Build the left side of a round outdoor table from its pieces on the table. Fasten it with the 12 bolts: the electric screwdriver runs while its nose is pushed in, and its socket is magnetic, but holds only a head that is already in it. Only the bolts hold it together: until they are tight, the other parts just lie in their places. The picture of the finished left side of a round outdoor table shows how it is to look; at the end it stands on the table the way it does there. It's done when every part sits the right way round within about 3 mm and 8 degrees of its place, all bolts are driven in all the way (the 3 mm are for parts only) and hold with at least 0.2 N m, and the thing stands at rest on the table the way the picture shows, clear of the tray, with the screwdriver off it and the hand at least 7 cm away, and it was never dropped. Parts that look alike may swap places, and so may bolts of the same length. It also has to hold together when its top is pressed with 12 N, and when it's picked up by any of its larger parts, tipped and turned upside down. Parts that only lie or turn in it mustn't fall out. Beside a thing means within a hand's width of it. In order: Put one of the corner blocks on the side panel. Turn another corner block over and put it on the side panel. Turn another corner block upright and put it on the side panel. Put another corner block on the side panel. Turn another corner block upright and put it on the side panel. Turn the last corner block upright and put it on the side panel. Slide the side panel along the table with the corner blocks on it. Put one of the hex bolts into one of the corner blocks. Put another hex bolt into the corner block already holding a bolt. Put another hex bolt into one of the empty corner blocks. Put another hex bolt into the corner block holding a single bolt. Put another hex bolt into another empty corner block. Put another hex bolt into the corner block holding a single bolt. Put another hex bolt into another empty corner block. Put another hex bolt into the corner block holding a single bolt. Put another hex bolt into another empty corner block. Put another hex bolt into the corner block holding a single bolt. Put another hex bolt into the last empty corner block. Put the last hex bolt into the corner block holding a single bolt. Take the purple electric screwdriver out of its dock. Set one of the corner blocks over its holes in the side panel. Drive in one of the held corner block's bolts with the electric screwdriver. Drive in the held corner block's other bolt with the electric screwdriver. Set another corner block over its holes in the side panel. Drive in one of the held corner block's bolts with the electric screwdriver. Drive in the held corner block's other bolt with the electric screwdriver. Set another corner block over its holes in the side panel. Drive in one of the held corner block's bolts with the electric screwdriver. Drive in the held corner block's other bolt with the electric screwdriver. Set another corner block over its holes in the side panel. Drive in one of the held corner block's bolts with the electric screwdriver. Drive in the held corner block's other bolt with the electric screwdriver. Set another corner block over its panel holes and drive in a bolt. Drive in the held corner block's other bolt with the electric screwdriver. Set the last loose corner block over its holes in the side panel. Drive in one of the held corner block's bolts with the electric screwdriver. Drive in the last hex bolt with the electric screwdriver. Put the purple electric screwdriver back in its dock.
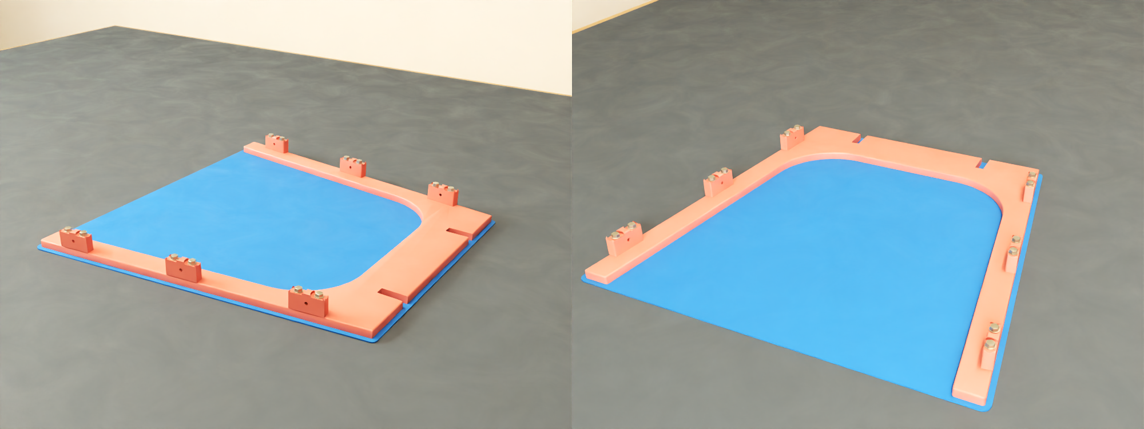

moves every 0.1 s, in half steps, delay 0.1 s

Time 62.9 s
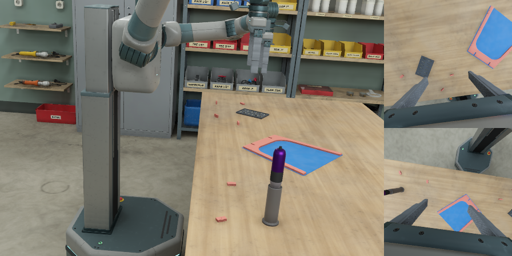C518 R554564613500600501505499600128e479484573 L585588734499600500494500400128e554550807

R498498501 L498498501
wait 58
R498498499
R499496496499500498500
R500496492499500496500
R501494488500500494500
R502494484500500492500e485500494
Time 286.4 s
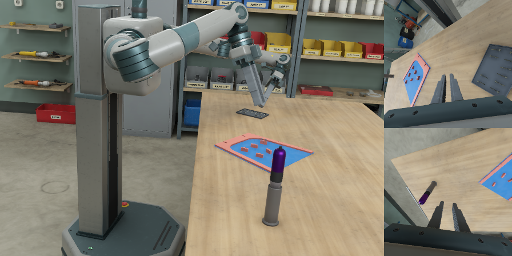C518 R553579554536590478541506591027e462546524 L591634748456573448486552584012e542576817

L507502630540414558500
L506510617535422555500
L505524597529436545500
L502538571522454533500
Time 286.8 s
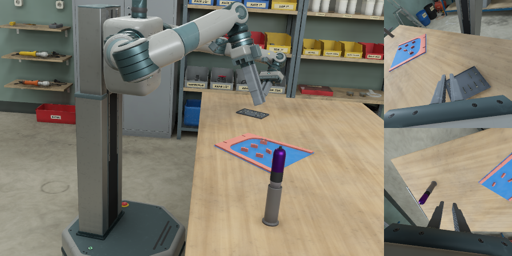C518 R553579554536590478541506591027e462546524 L592635769459571443432519571012e536573823

L499550543513472520500
L498552522508486510500
L498546508
L499532502
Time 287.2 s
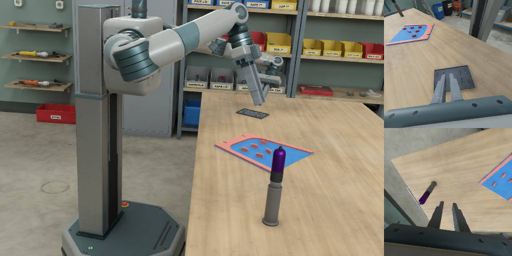C518 R553579554536590478541506591027e462546524 L593642779461570441417501556012e535575823

L498516499
hold
hold
hold
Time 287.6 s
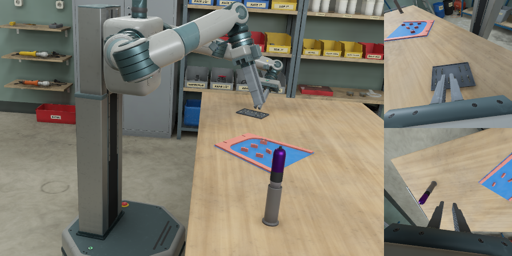C518 R553579554536591478541506591027e462546524 L593647779461570441417500555012e536577822

L498498499
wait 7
L498502499
L498508499
L496516499
L496520499
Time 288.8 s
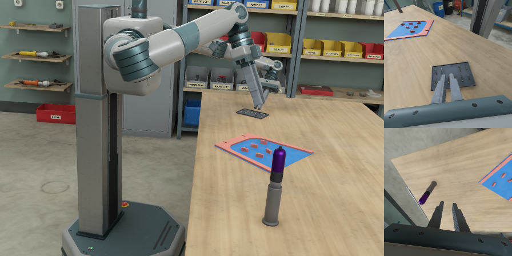C518 R553579554536590478541506591027e462546524 L593648779461571441417500555012e536577822

L496520499
L498516499
L498512499
L498508499
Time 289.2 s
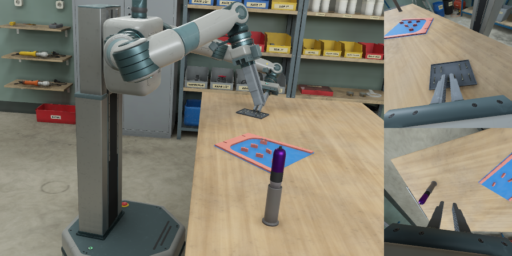C518 R553579554536590478541506591027e462546524 L593651779461570441417500555012e536579821

hold
hold
L498500499500500500488
hold
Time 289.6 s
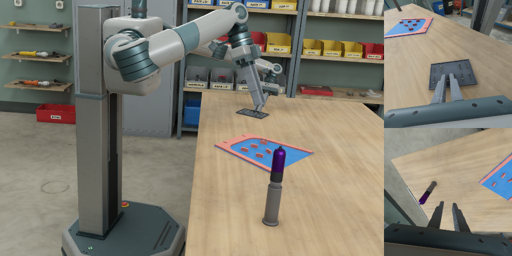C518 R553579554536590478541506591027e462546524 L593652779461570441417500555010e537579821

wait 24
L498494499
L499484498
L499462498501500498500
L498442491499504496500
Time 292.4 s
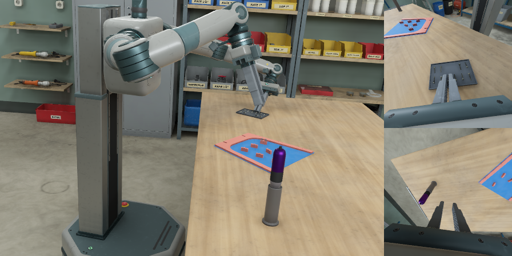C518 R553579554536591478541506591027e462546524 L593651779461570441417500555006e537579821

L494430476493510488500e489466518
L488428453487522478500
L483442425481534464500
L477460401474546452500
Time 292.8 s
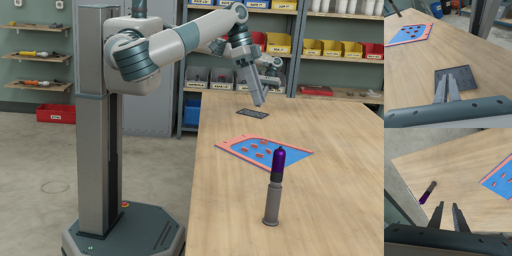C518 R553579554536590478541506591027e462546524 L592641776462571441420506560006e534574824

L476476382470556442500
L472484371467562437500
L473490362468564435500
L471492360468564434500
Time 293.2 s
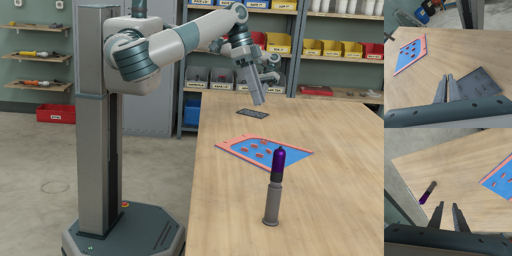C518 R553579554536591478541506591027e462546524 L589636758466573441447537576006e532573827

L469492359470566434500
L471490362470566434500
L471488362472566433500e529518470
L470490364472566433500
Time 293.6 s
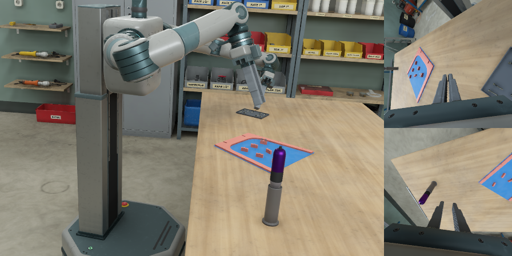C518 R553579554536591478541506591027e462546524 L584635735472575440497562579006e533576825

L472490364475568431500
L472494364476568434500
L472492364479568432500
L472492364481568433500
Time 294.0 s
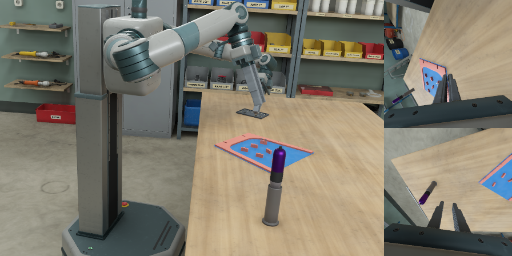C518 R553579554536590478541506591027e462546524 L580634712478576439550562560006e539580818

L472490366481568433500
L470490366483568433500e552522421
L471494368485566434500
L472498372486562436500
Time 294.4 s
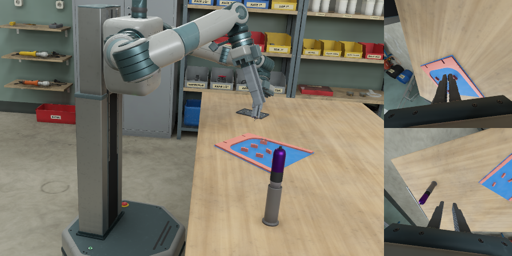C518 R553579554536591478541506591027e462546524 L575633689484577439588539526006e547585807

L477510390490554446500
L481524410493542457500
L487540439495528472500
L491550463496516484500
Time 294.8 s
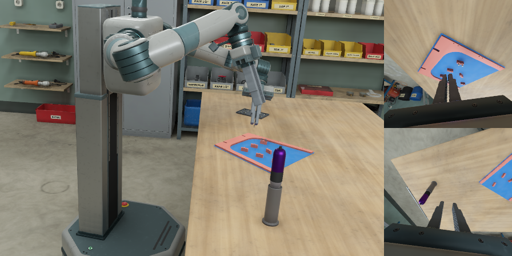C518 R553579554536591478541506591027e462545524 L571634670489578438599509493006e555588793

L494546482
L496538491
L497522497
hold
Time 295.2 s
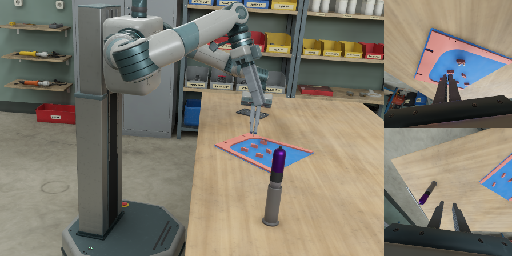C518 R553579554536591478541506591027e462545524 L570642665490578438599502486006e555593789

hold
hold
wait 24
L499500498
L497500489501500502500
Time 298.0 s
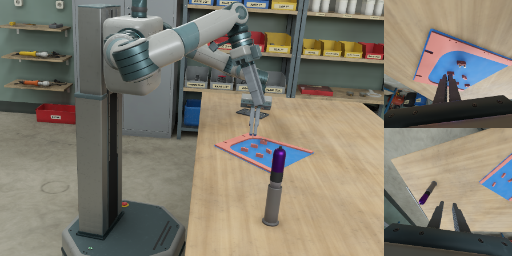C518 R553579554536591478541506591027e462545524 L570643664490578438599502486006e555594788

L495500480
L495500474501500504500
L494502476501500504500
L496504482
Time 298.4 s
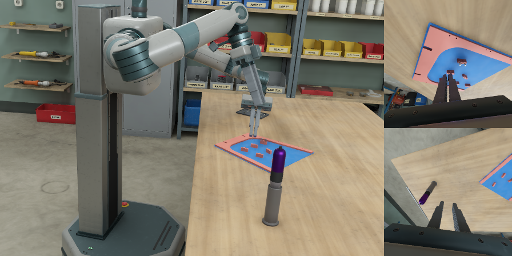C518 R553579554536591478541506591027e462545524 L570644661488578438599504486006e556595785

L499508489
L500510494
L499512498
L499512498
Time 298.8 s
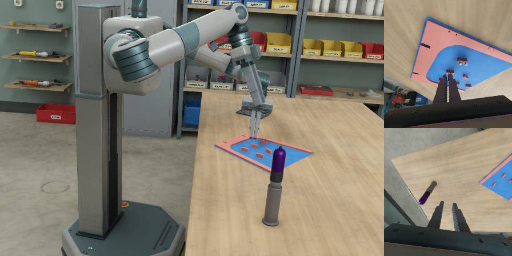C518 R553579554536591478541506591027e462545524 L570645659488578439599505486006e557596783

L499512498
L498510499
L498508501
L498504501
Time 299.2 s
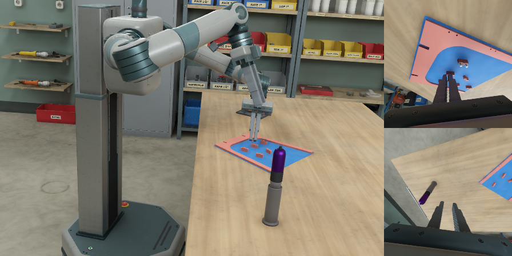C518 R553579554536591478541506591027e462545524 L570647658488578439599505486006e557597782

hold
hold
hold
hold
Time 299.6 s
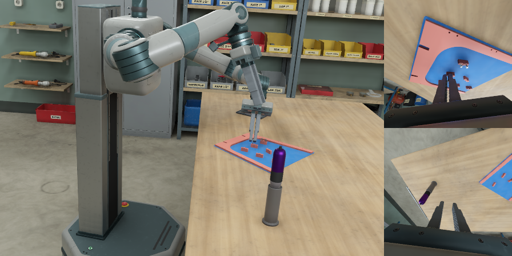C518 R553579554536591478541506591027e462545524 L570648658488578439599505486006e556597782

hold
L499500502
L499502502
L499504502
L499504502
hold
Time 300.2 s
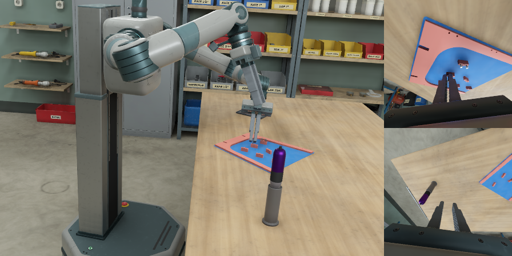C518 R553579554536591478541506591027e462545524 L570648658488578439599505486006e556598782

L498500501500500500515
L498500501500500500506
hold
hold
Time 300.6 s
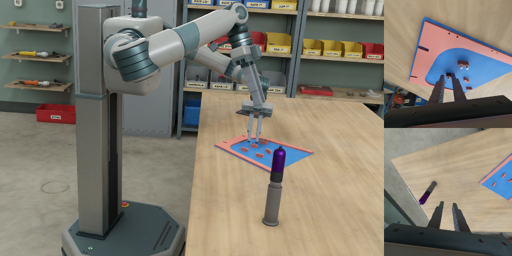C518 R553579554536591478541506591027e462545524 L570649658488578439599505486021e556598782

hold
hold
hold
hold
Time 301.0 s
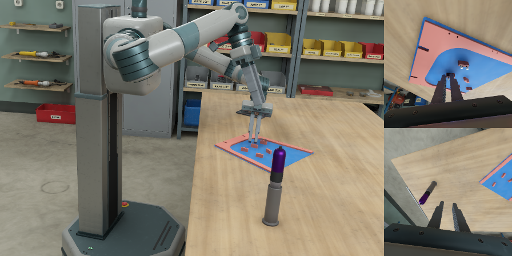C518 R553579554536591478541506591027e462545524 L570649658488578439599505486012e556598782

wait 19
L499496502
L499490502
L499480502
L499462504500498500500e510478503
L498446508499496502500
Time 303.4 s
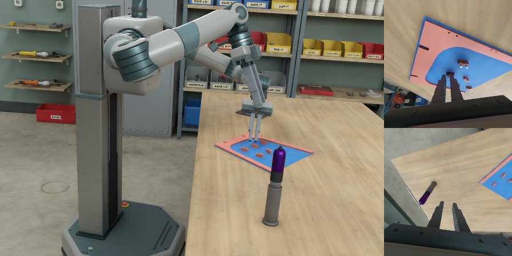C518 R553579554536591478541506591027e462545524 L570647658488578439599505486012e556597782

L500434523502490509500
L501434542504482518500
L506446570504470530500
L508462593506460539500
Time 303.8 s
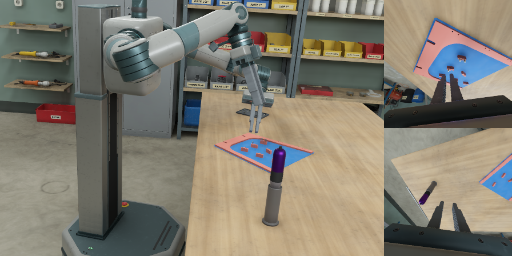C518 R553579554536591478541506591027e462546524 L570637662487578439599511493012e558592785

L511480615510450548500
L512490625511444553500
L511496629512442557500e451474592
L511496631514442557500
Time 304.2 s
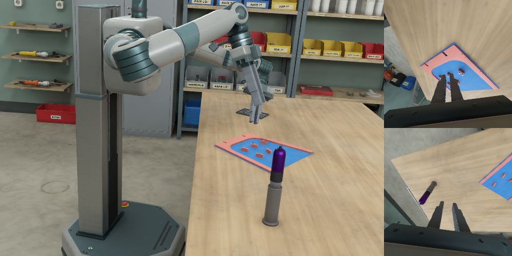C518 R553579554536591478541506591027e462546524 L572634681484577439590537522012e552588799

L512496634516442558500
L512496634516442556500
L512498634518442557500
L510500633518442557500
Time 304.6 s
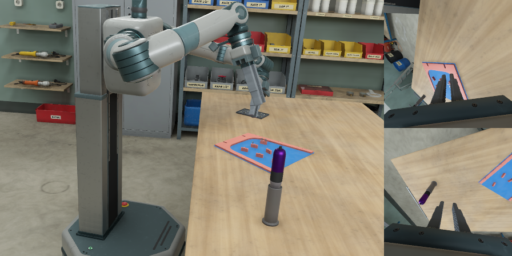C518 R553579554536590478541506591027e462546524 L575634703479576439561559553012e542583814

L510498633518442557500
L512498634520444557500
L512498632520444557500
L513498630522444558500
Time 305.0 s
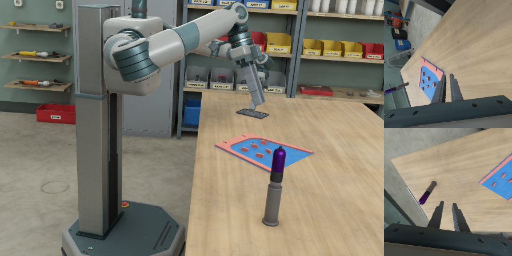C518 R553579554536590478541506591027e462546524 L577634725474575439518566573012e533578824

L513500630522444556500
L512500632524444556500
L512498634524444556500
L510498633526444557500e483478516
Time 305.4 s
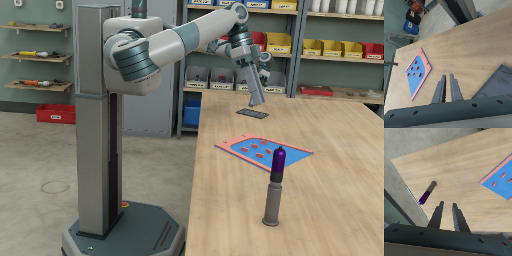C518 R553579554536590478541506591027e462546524 L579634747470573439472554579012e527574830

L511498631526446557500
L511500629529446555500
L511504621527450553500
L511512613526454548500
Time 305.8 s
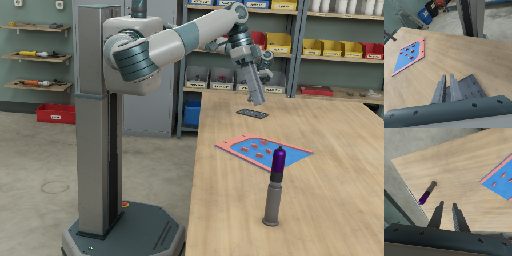C518 R553579554536590478541506591027e462546524 L582634769466572439434527570012e523571833

L508524593521462539500
L504538569517472529500
L501548542512484518500
L501552521
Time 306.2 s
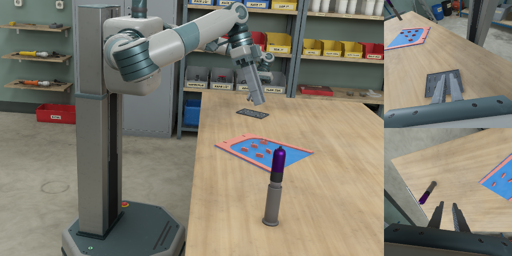C518 R553579555536590478541506591027e462546524 L583639784463570439417503555012e524572832

L498546508503498503500
L498534501
L498520499
hold
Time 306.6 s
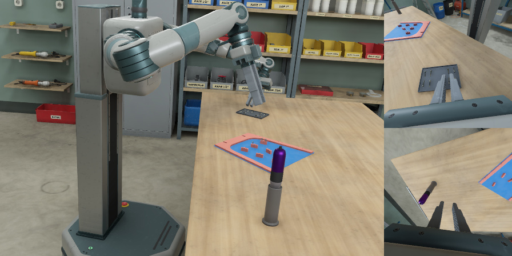C518 R553579554536591478541506591027e462546524 L583646786462570440416500554012e526575831

hold
hold
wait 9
L498502499
L498508499
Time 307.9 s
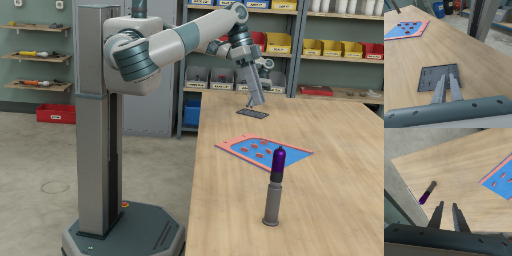C518 R553579554536590478541506591027e462546524 L583647786462571440416500554012e526575830

L498514499
L498518499
L498516499
L498514499
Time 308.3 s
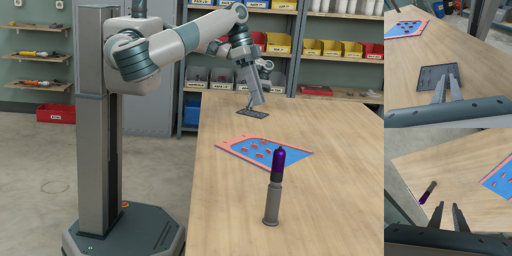C518 R553579554536590478541506591027e462546524 L583649786462570440416500554012e527576830

L498510499
L498508499
hold
hold
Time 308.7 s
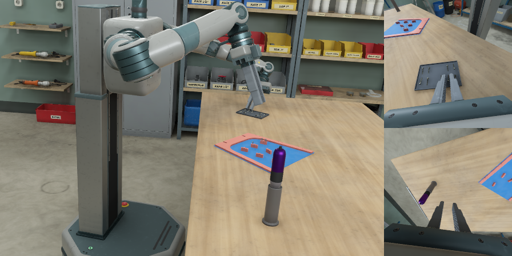C518 R553579554536590478541506591027e462546524 L583652786462571440416500554012e527577829

hold
L498500499502498501488
hold
hold
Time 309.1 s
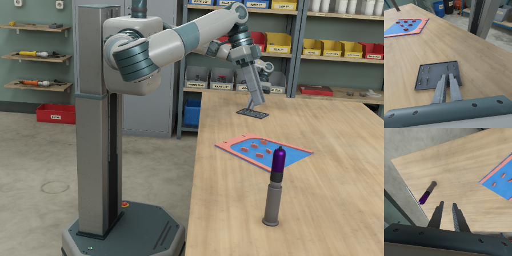C518 R553579554536590478541506591027e462546524 L584652786462571440415500553006e527577829

L496500499500500500500
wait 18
L498494499
L496484499
L497462497501502498500
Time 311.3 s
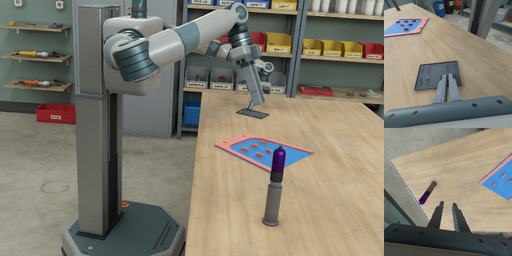C518 R553579554536590478541506591027e462546524 L583651786462571440415500553006e527577829

L496440493497506495500
L497428474493516488500
L498428454489528480500
L498444423482546468500e517486492
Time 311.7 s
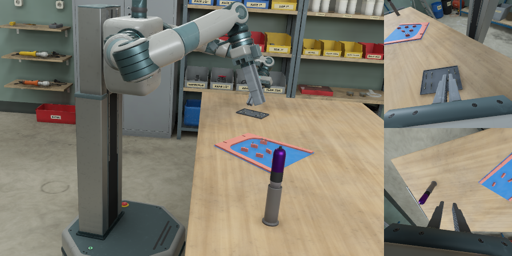C518 R553579555536590478541506591027e462546524 L583642783462571441418504558006e525574831

L498460398474560458500
L495478379468572450500
L494488368464578447500
L493490364463582447500
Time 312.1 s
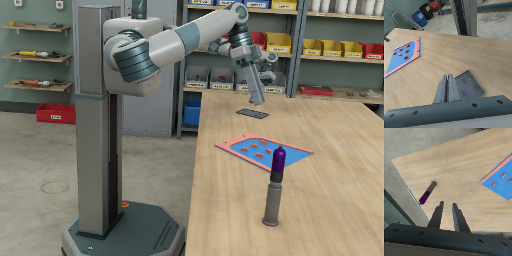C518 R553579554536590478541506591027e463546524 L583636767459573444447531579006e528573830

L495492362461582446500
L495490362460584448500
L495492362458584447500
L495492362458584449500
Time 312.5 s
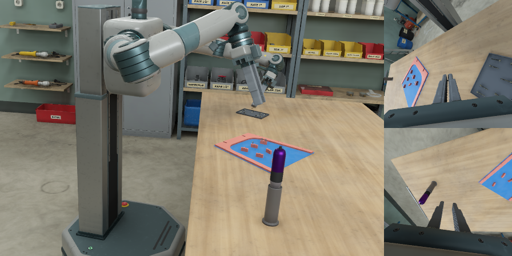C518 R553579554536590478541506591027e463546524 L583635744456574449501557582006e536577822

L495494362458584449500
L497492363457584451500
L497492365457584451500e561524404
L497492365457586453500
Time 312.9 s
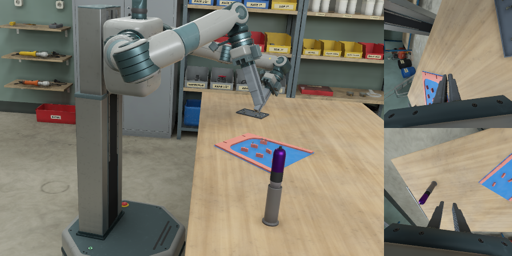C518 R553579554536591478541506591027e463546524 L582634721453575453554566552006e547582809

L495492364454586455500
L495494364454586457500
L495494362454586457500
L497490363453586459500
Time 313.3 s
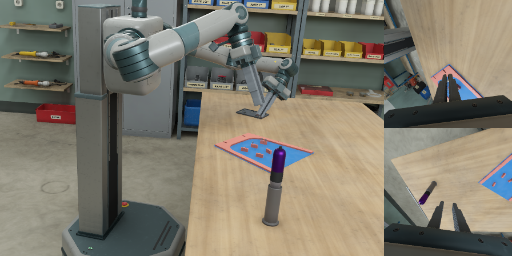C518 R553579554536591478541506591027e462545524 L582633698451576458584555500006e556586792

L495490364453586460500
L496492368452584462500
L494498374456582463500
L494512391461570469500
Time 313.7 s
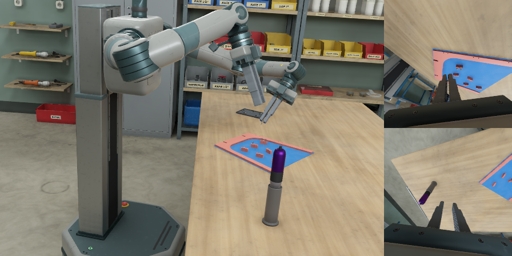C518 R553579554536591478541506591027e462545524 L581632676448576462580528447006e563589771

L491526411469556475500
L489542441479536484500
L488550466488520491500
L491548485
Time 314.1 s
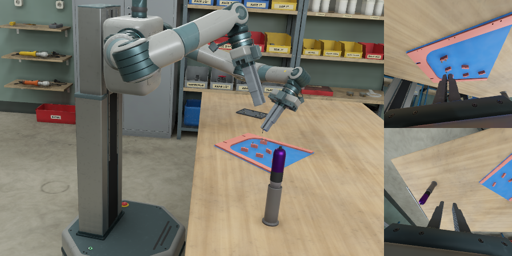C518 R553579554536591478541506591027e462545524 L580637661447577466561508422006e566591754

L495538495
L496524499
hold
hold
